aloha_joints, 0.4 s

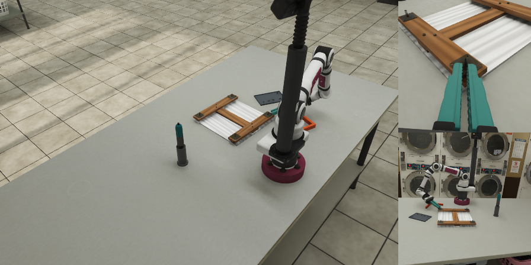R joints 82 68 88 14 102 -4, 215 -261 43, 62 69 -37, 70 -71 -14, 6. Camera -442 906 975, 55 -55 -62, -73 -68 -5
[1.424, 1.182, 1.533, 0.252, 1.775, -0.078, 0.08]

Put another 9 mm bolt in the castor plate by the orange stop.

[1.425, 1.189, 1.525, 0.247, 1.787, -0.080, 0.26]
